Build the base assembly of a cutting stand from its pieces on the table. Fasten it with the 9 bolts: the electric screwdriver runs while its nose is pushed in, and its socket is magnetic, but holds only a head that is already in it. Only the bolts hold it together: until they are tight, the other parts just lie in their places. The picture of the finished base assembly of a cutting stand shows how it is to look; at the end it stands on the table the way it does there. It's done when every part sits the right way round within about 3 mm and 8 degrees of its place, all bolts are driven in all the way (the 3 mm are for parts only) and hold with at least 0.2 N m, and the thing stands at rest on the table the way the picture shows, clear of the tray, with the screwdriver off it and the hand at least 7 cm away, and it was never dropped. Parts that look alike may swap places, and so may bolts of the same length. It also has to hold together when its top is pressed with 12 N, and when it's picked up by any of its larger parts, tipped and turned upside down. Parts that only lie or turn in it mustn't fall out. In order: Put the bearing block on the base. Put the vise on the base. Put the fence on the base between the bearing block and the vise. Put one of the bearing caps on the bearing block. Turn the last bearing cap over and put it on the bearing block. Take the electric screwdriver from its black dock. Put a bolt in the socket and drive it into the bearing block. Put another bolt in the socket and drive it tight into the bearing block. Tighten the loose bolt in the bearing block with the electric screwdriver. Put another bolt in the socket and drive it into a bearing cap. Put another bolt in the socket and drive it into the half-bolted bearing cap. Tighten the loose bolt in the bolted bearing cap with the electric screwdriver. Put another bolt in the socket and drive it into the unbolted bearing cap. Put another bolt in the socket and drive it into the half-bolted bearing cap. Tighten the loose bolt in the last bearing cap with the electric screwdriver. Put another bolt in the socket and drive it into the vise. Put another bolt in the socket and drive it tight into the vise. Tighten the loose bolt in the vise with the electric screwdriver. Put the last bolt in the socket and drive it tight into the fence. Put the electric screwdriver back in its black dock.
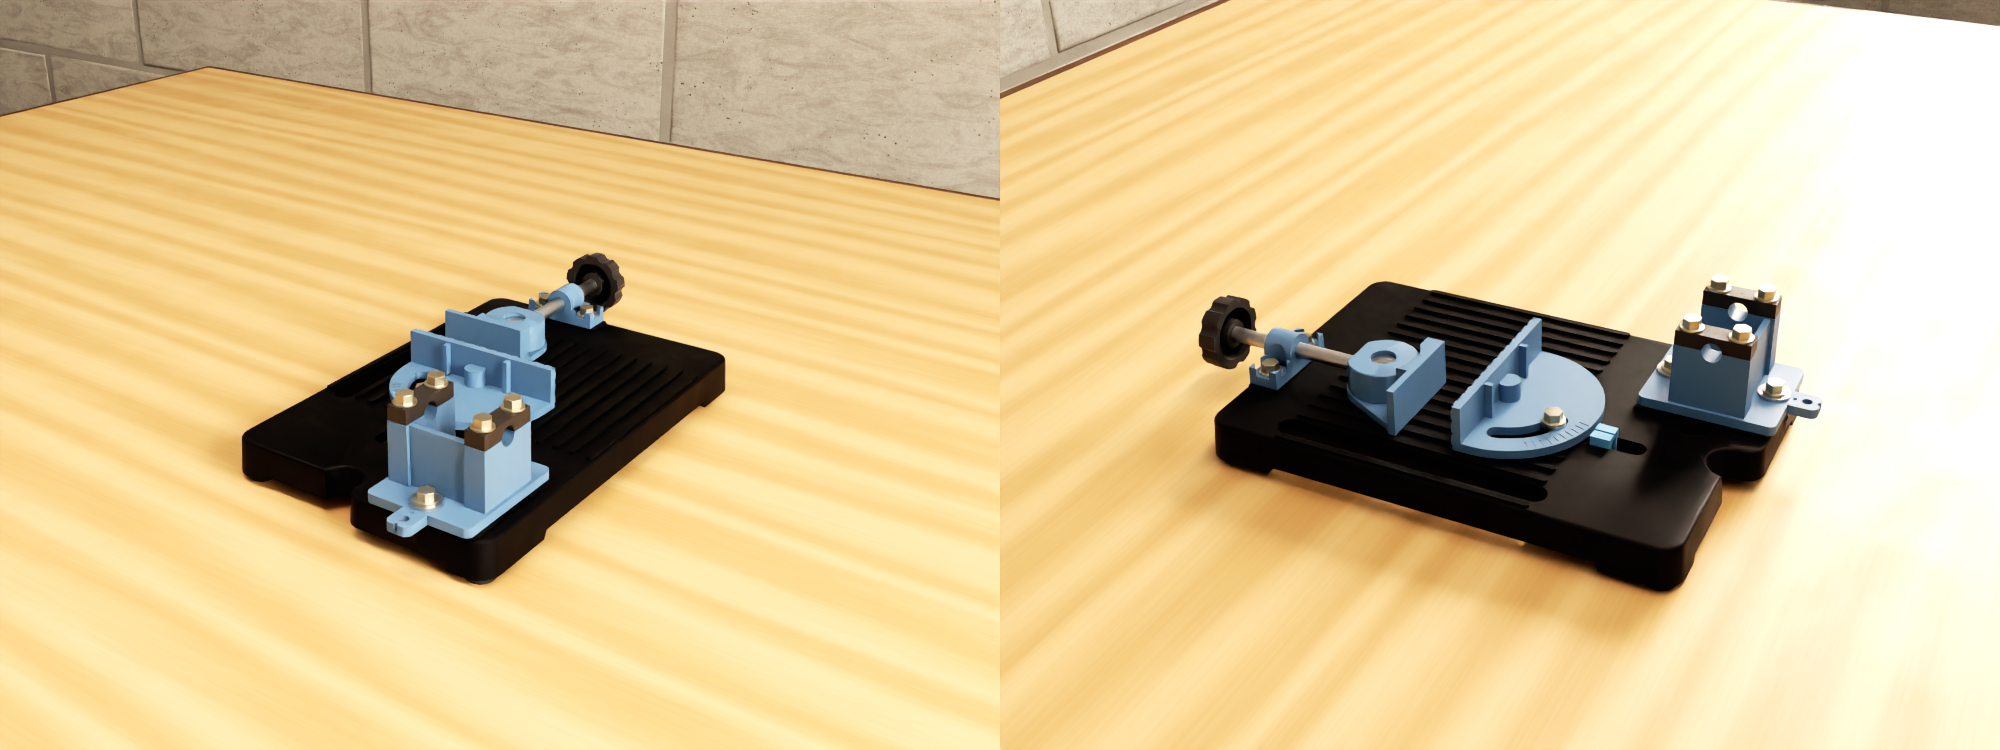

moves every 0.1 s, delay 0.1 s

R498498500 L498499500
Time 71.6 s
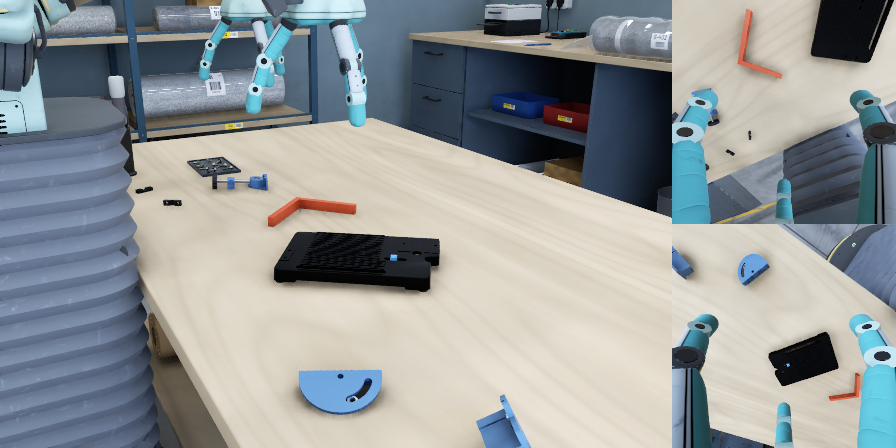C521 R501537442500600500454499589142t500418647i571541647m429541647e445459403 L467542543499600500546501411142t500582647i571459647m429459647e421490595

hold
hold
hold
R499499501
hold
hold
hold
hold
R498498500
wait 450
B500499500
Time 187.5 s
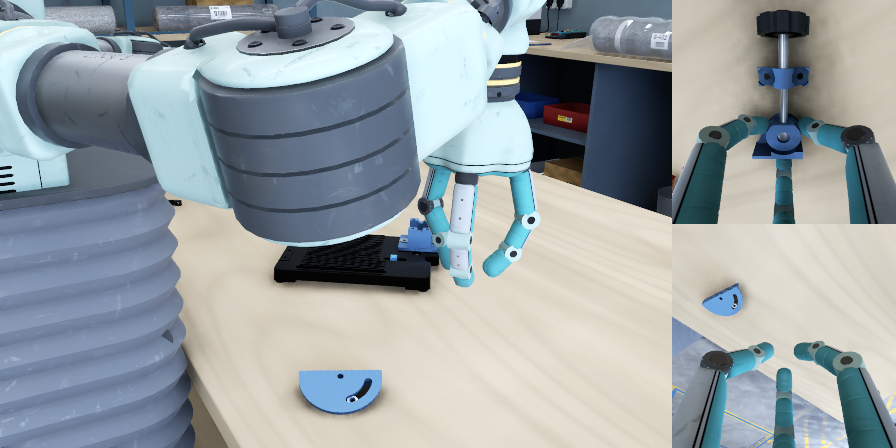C521 R535563385500600500561500421025t500479647i518511646m482511646e502520325 L460610611494600498438498579034t500525646i522487646m479488646e410539566

hold
Lt500490496i487508494m513507494
L499494499t500484493i479513489m521512489
L499489499t500479491i474516485m526515485
L499481499
L499473498t500479490
L499466498e500487502
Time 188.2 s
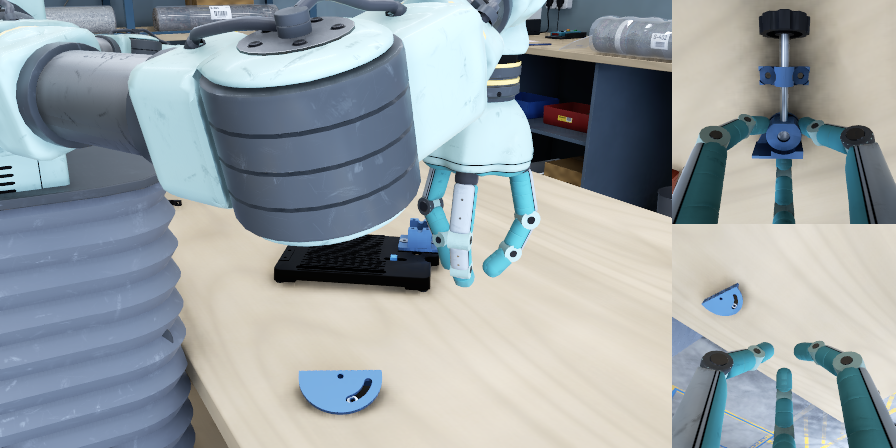C521 R535563385500600500561500421025t500479647i518511646m482511646e502520325 L460607611495600498438498579033t500525646i522488646m480488646e409537567

L499462498500500501500
L499460497
L501458495
L503465487500501500500
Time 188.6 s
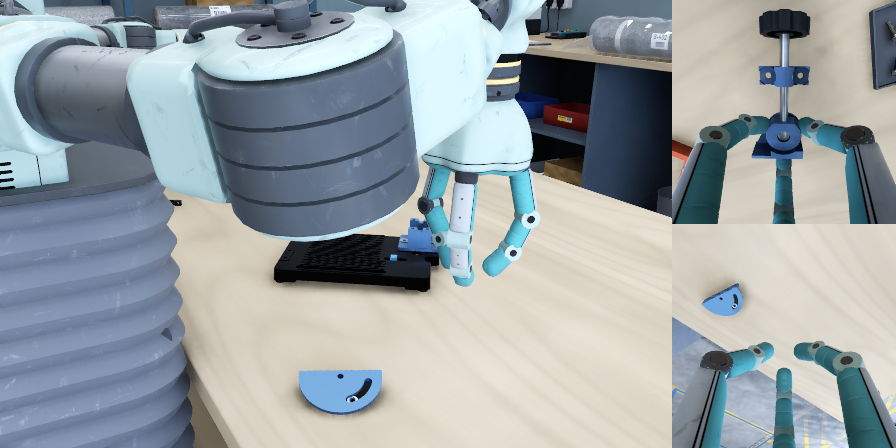C521 R534563385500600500561500421025t500479647i518511646m482511646e502520325 L460595610494600498438498579033t500525646i522488646m480488646e407531568

L507475476500502500500
L511487462500503500500
L516494451499503499500m524514486
L518498443499504499500i474516485
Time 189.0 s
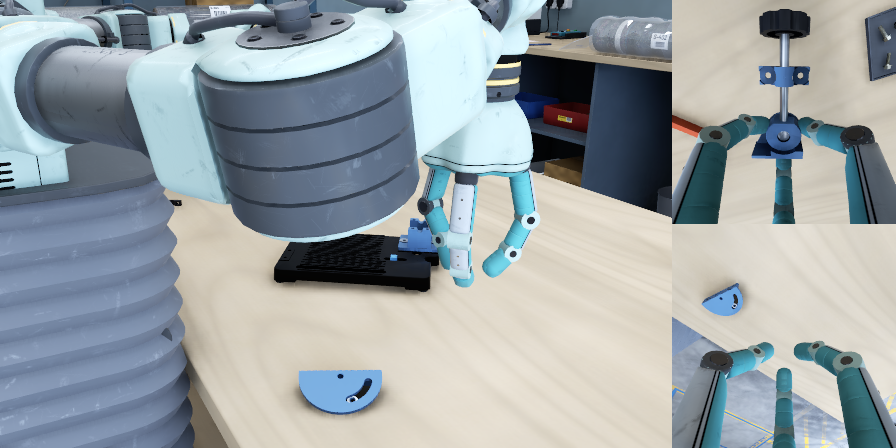C521 R534563385500600500561500421025t500479647i518511646m482511646e502520325 L463585603494600499440498580033t500525646i522488646m480488646e404527570

L519499440499504499500
L519499438499505499500
L519498437499505499500
L519498437499505500500
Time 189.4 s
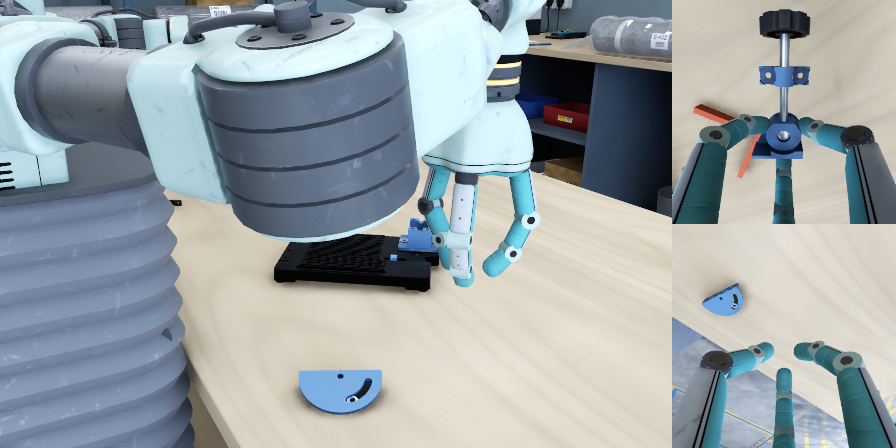C521 R535563385500600500561500421025t500479647i518511646m482511646e502520325 L470585582496600499444499583033t500525646i522488646m480488646e403529570

L519498438500504500500
L519497439500504499500
L519497439499504499500
L519498439499505499500
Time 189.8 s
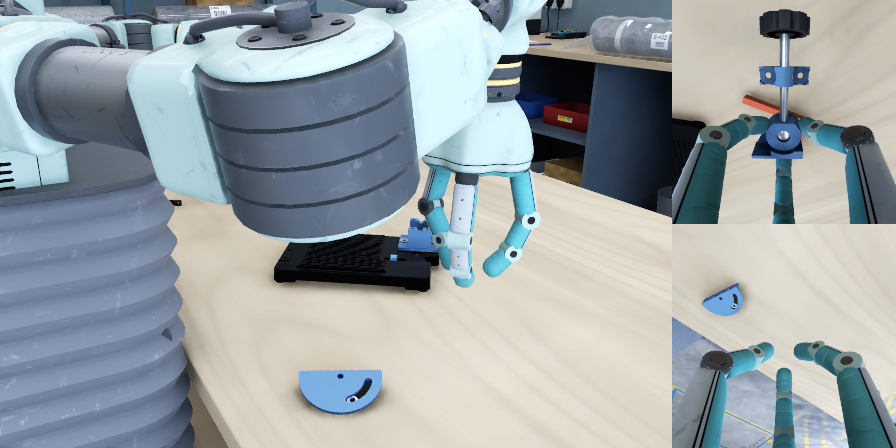C521 R535563385500600500561500421025t500479647i518511646m482511646e502520325 L477585560496600499449499586033t500525646i522488646m480488646e409532568

L520498439499505499500
L520498439499505499500
L520498438499505499500
L519498438500505499500
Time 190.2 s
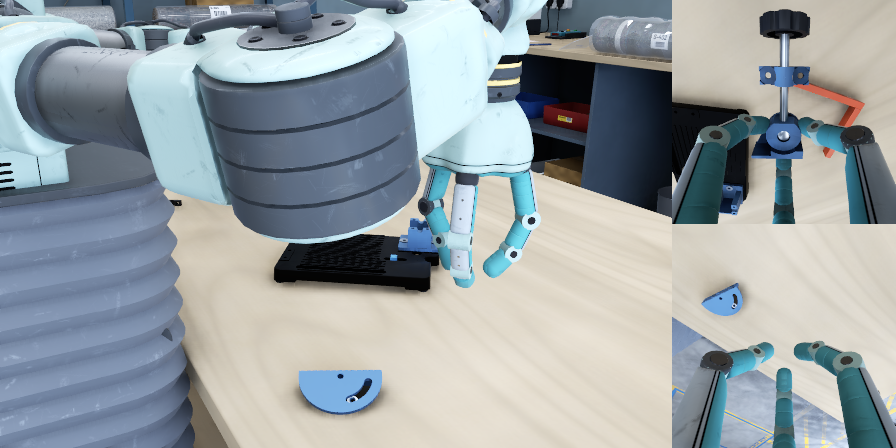C521 R535564385500600500561500421025t500479647i518511646m482511646e502520325 L485585538498600499454500589033t500525646i522488646m480488646e420534563

L519498439500504499500
L519497440500504499500
L519498440499504500500
L517498444499505500500
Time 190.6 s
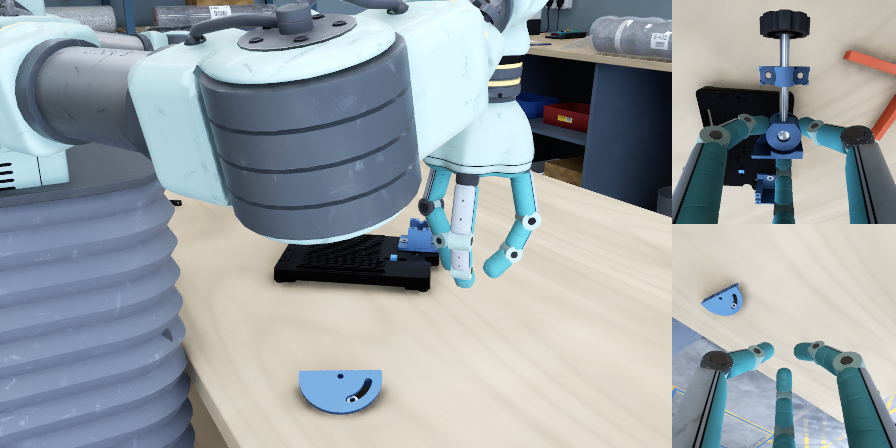C521 R535564385500600500561500421025t500479647i518511646m482511646e502520325 L492585515499600499459500591033t500525646i522488646m480488646e435536554

L515500450500504499500
L511506463500503499500
L507514475
L503524488
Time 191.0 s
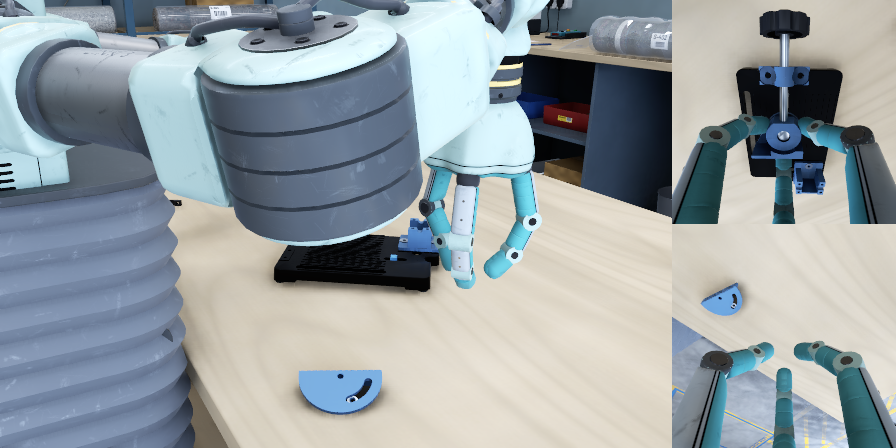C521 R535564385500600500561500421025t500479647i518511646m482511646e502520325 L499586497499600499464501593032t500525646i522488646m480488646e447538544

R498498501 L500530495i474517485e501517495
L499526499
L499517500m523514487
L499508501
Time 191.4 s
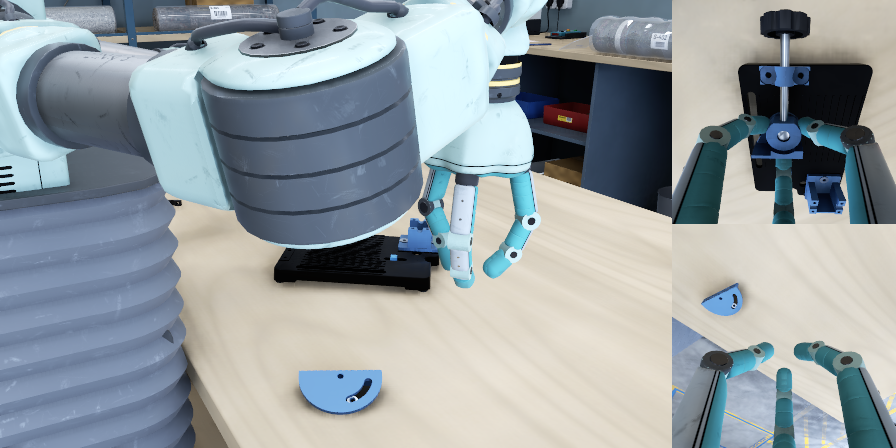C521 R535564385500600500561500421025t500479647i518511646m482511646e502520325 L500596493499600499464501593032t500525646i522488646m481488646e448544541

L498505501i474516484
L498503501
L498502500
L498502500
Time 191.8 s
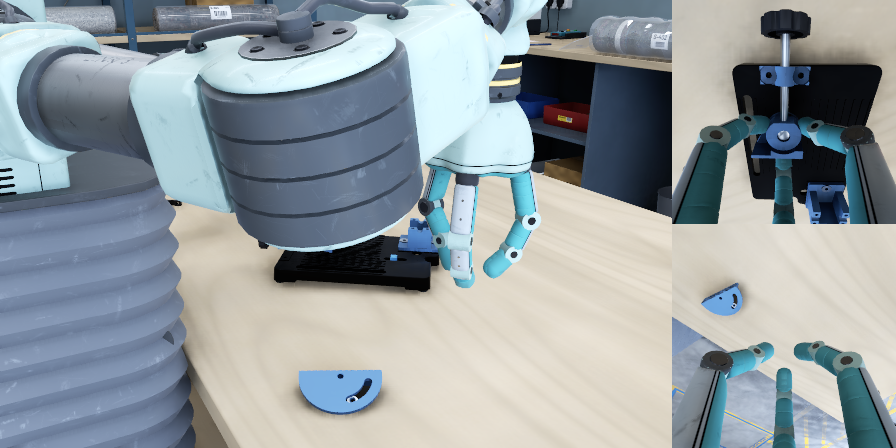C521 R535564385500600500561500421025t500479647i518511646m482511646e502520325 L500599493499600499464501593032t500525646i522488646m481488646e447545541

L499502500
hold
hold
hold
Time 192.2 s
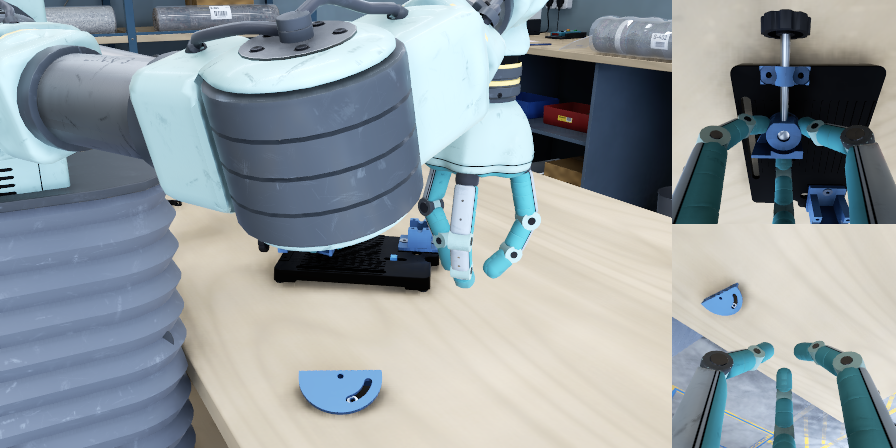C521 R535564385500600500561500421025t500479647i518511646m482511646e502520325 L500600493499600499464501593032t500525646i522488646m481488646e447546541

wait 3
Lm522515487
hold
hold
Li474517484
hold
Lm522514487
hold
hold
Lt501478489
Lt501478489
Lt501479489
Lt501479489
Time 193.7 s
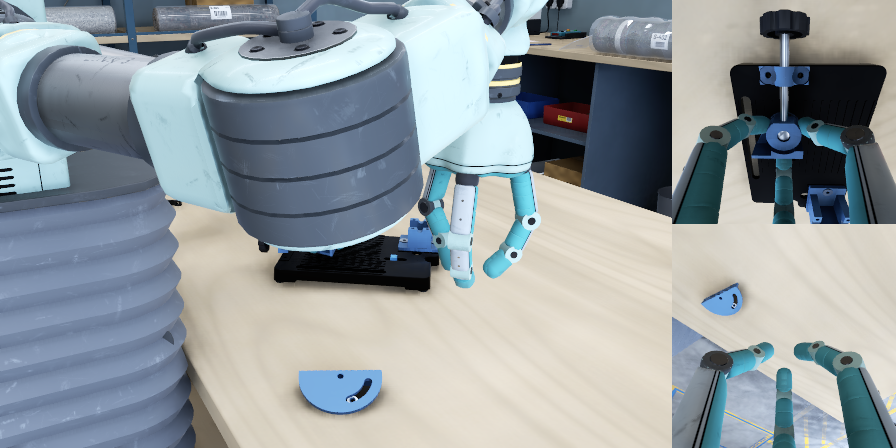C521 R535564385500600500561500421025t500479647i518511646m482511646e502520325 L500600493499600499464501593032t500525646i522488646m480489646e447546541

hold
Lt501479490
Lt501479490m522514488
L499499500501500501500t501479490
L500500500501500504500t501479490
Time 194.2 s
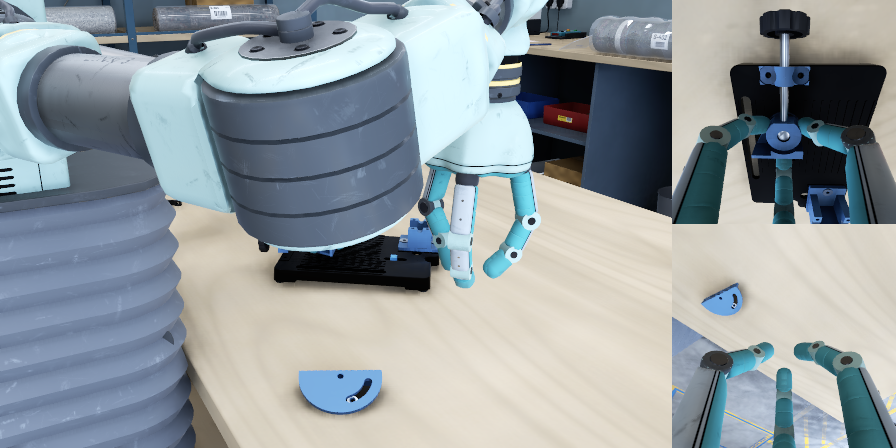C521 R535564385500600500561500421025t500479647i518511646m482511646e502520325 L500600493499600499464501593032t500525646i522488646m480489646e447546541

L501502500501500504500t501479490
L501502500501500503500t501479490
L499503500t501479490
L498502500t501479490
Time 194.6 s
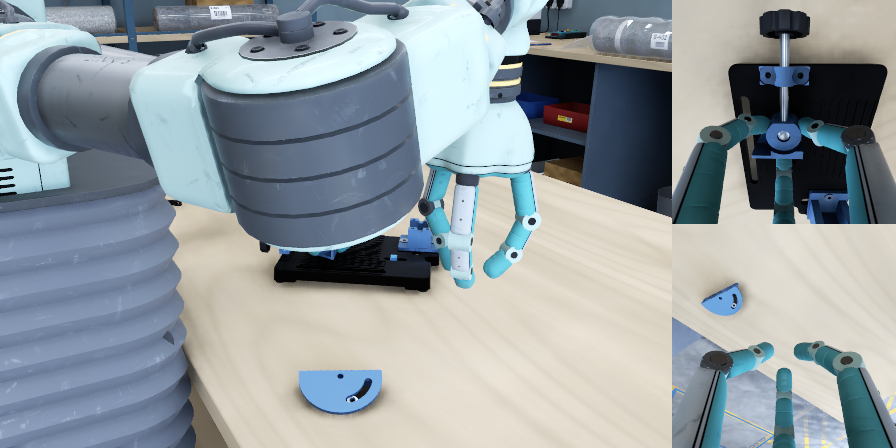C521 R535564385500600500561500421025t500479647i518511646m482511646e502520325 L500602493495600500464498593032t500525646i522488646m480489646e449546539

L498502500t501479490
L499501500t501478490
L499501500t501478490
Lt501478490
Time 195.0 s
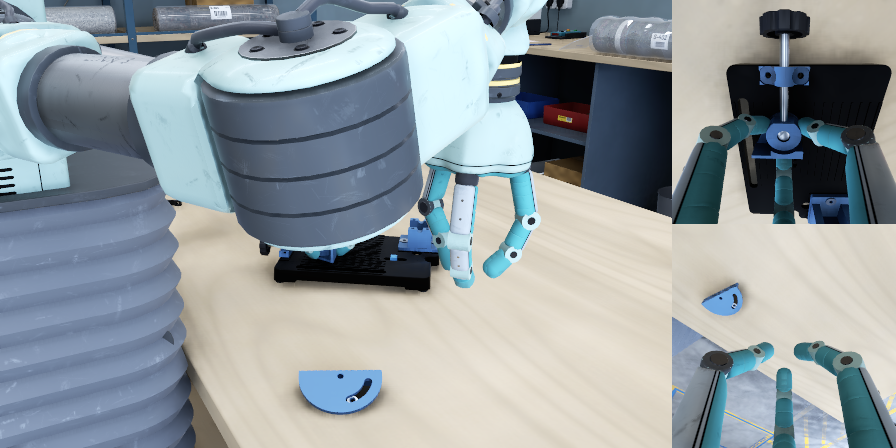C521 R535564385500600500561500421025t500479647i518511646m482511646e502520325 L500603493495600500464498593032t500525646i522488646m480489646e449546539

L499500501t501478490
Lt501478489
Lt501478489
Lt501478489m521514488
Lt501478489
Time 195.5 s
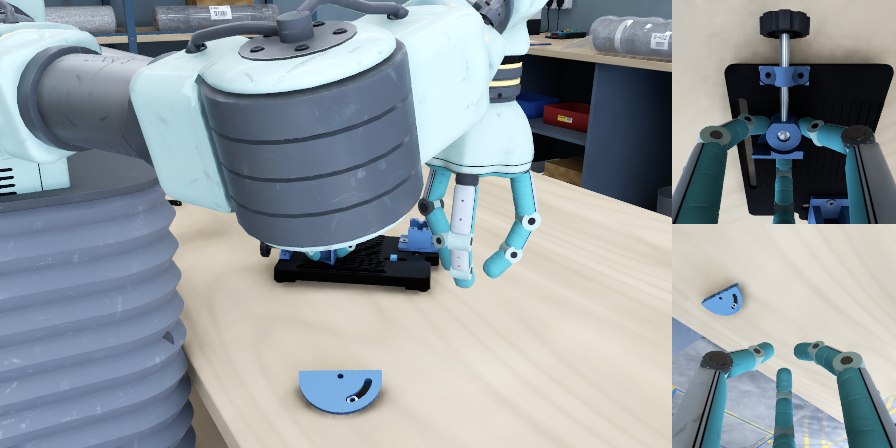C521 R535564385500600500561500421025t500479647i518511646m482511646e502520325 L500604493495600500464498593032t500525646i522488646m480489646e449547539

Lt501478489i474517483
Lt501478489
Lt501478489
Lt501478490
Lt501478490
Lt501478490m521513489
Lt501478490
Lt501478489
Lt501478489
Lt501478489
Lt501483493i480514489m516510492
L498499500t500494498i493505497m506504498
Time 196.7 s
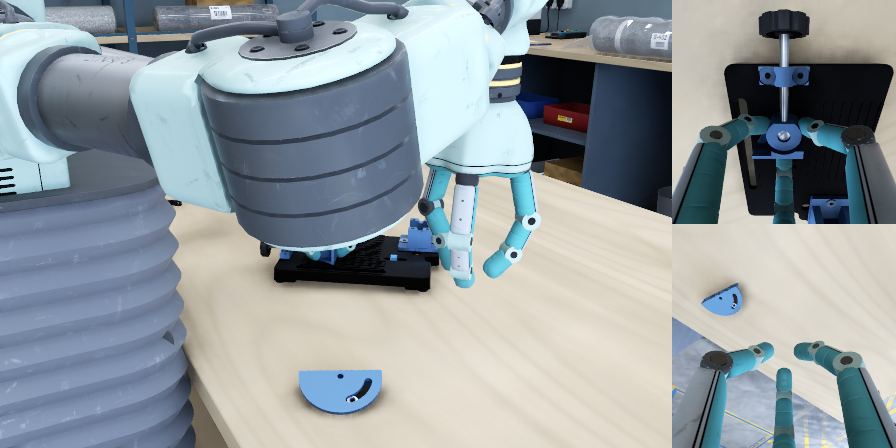C521 R535564385500600500561500421025t500479647i518511646m482511646e502520325 L500604493495600500464498593033t500525646i522488646m480489646e449547539

Lt500501500i501500500m499500500
Lt500502500i502499500m498499500
Lt500503500i502498500m497498500
Lt500503500i503498500m497498500
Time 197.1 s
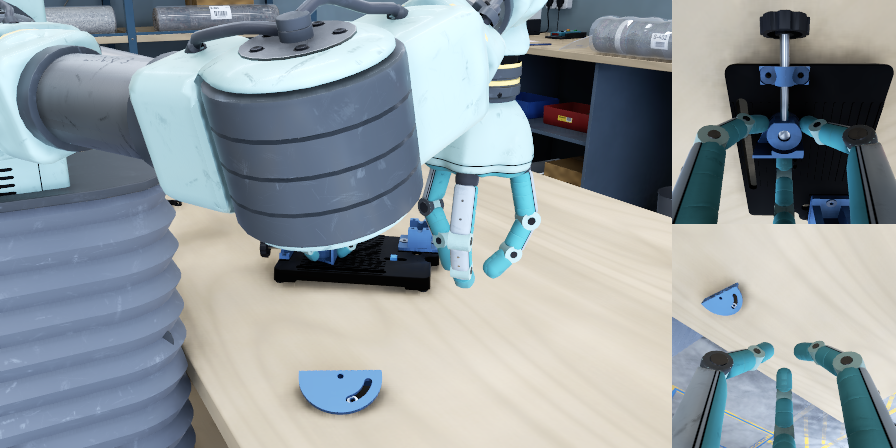C521 R535564385500600500561500421025t500479647i518511646m482511646e502520325 L500604493495600500464498593037t500528646i524487647m478488646e449547539

Lt500503500m497498500
Lt500501499m497498500
Lm497498500
hold
L499498500
L499495500m498499501
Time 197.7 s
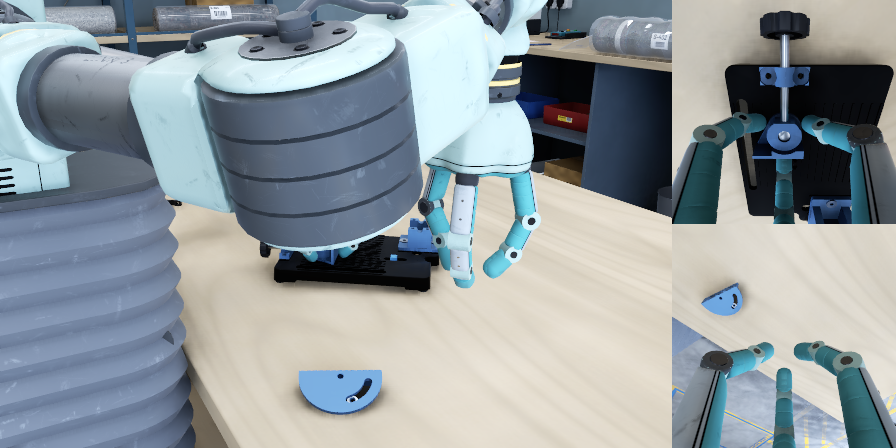C521 R535564385500600500561500421025t500479647i518511646m482511646e502520325 L500604493495600500464498593043t500530645i527485647m475486646e449547539

L499492500
L499488500t500501501i501499500
L499484500m499499500
L499479501t500502501
